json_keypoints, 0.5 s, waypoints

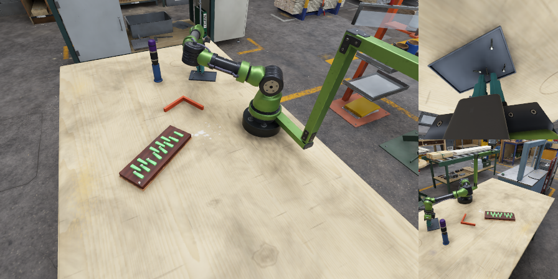R 78 -502 785, -12 -12 -99, 70 -72 0, 12. Camera 520 583 1430, -29 -63 -72, -91 41 1
{"arm": {"points": [92.4, -487.9, 903.4, 66.5, -490.2, 785.2, 89.0, -513.3, 785.1]}}

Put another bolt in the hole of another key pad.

{"arm": {"points": [92.5, -488.8, 895.6, 70.0, -495.9, 777.5, 84.0, -510.5, 777.4]}}
